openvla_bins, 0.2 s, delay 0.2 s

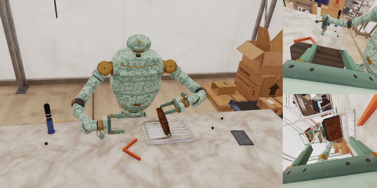R -115 183 1460, 98 -6 18, -4 87 49, 110. L 150 99 1532, -96 29 -3, -18 -48 86, 74. Base. Camera 1013, 4 -87 -49

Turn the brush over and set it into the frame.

128 128 128 128 128 128 255 120 132 128 130 135 116 149 128 128 128
